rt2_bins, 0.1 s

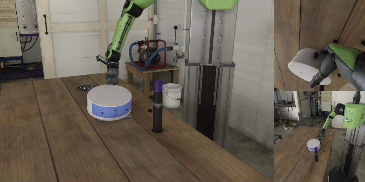R 142 -513 99, 96 20 -18, -17 -7 -98, 96, tips 15 -12 123, 23 109 122, 7 106 125, -10 40 65. Base. Camera 1412 -174 508, -94 -15 -31, -15 99 -1

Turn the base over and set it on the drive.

0 129 129 124 126 130 124 0 128 128 128 128 126 129 128 128 128 128 128 128 128 128 128
